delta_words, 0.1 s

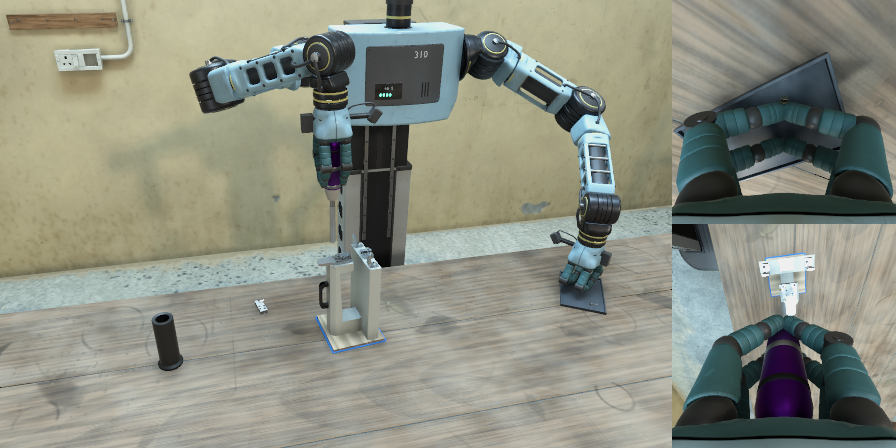R -6 360 876, 2 100 0, 22 0 -98, 0, tips 20 -6 129, 19 5 131, -19 10 129, -19 -10 130. L 587 715 1030, -1 100 1, 74 0 68, 0, tips 19 5 108, 19 -5 108, -19 -6 108, -19 6 108. Base. Camera 709, 0 46 89, 100 0 0

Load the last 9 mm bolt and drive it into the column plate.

R right 1 up 1t499508496i500485492m500488495r500513494 L down 4 away 1 tipaway 0t500499499i500503499m500503498r500497498 B500500500
